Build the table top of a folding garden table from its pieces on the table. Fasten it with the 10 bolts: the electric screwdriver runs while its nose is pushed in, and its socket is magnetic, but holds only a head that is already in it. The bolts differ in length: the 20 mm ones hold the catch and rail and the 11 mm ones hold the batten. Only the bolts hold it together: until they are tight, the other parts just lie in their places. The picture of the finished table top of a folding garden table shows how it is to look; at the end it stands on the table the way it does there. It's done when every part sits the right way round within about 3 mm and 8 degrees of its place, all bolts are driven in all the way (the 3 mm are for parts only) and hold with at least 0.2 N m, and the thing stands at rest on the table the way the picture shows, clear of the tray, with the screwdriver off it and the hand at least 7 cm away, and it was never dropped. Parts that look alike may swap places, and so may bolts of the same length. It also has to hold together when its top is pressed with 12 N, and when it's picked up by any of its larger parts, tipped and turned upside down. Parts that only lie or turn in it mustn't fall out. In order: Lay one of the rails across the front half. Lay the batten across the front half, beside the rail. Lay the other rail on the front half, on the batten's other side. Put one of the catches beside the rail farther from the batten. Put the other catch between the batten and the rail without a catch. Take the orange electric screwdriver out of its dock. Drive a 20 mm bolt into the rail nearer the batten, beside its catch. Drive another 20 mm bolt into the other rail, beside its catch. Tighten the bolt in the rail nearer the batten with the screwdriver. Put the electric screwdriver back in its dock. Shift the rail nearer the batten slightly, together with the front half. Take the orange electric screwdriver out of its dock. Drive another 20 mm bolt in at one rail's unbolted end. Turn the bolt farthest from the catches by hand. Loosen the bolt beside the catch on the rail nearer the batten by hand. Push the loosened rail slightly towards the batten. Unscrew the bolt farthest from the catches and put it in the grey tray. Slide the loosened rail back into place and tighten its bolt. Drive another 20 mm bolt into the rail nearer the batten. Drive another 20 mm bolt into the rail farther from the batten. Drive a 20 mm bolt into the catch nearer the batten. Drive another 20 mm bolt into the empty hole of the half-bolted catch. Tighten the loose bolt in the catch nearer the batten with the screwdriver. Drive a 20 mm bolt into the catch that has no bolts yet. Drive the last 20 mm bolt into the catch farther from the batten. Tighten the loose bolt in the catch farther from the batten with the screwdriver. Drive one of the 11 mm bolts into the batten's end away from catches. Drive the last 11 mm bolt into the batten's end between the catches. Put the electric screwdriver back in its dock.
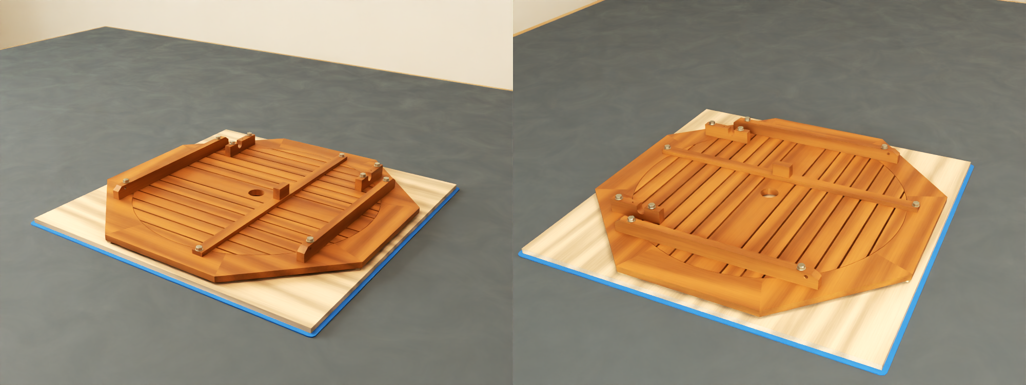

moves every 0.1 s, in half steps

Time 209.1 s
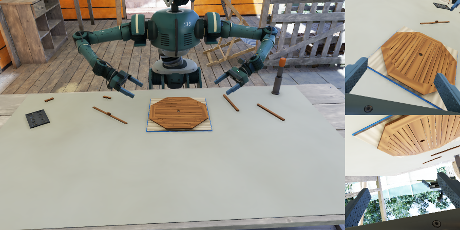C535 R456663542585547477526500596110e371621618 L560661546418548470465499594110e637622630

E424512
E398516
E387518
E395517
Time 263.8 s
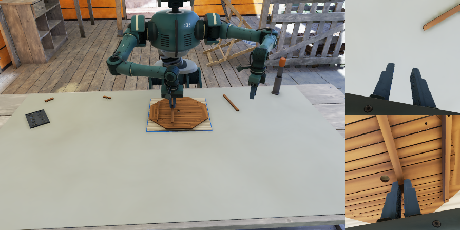C535 R498693550500598520400500501007e427637564 L597669535501600501546499589028e629618604

R502514498
hold
R500502500
hold
hold
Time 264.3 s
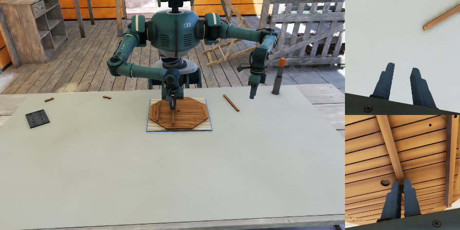C535 R498695550500598520400500501007e428638564 L597669535501600501546499589028e629618604

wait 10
R500502500
R500504500
R500508500498498500500
R500508500
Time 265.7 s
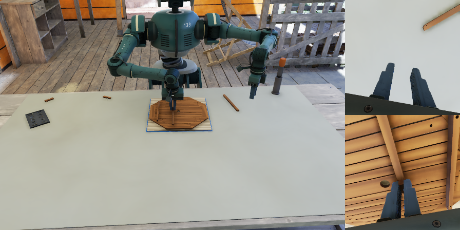C535 R498696550500598520400500500007e428639564 L597669535501600501546499589028e629618604

R500508500
R500508498
R500508500
R500498500
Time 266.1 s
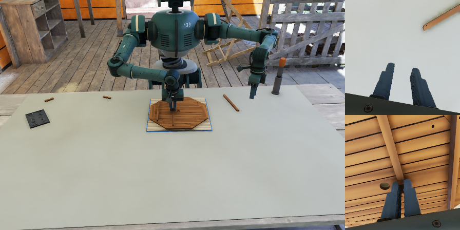C535 R498697550500598520400500500007e428639564 L597669535501600501546499589028e629617604

hold
hold
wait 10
R500502500
hold
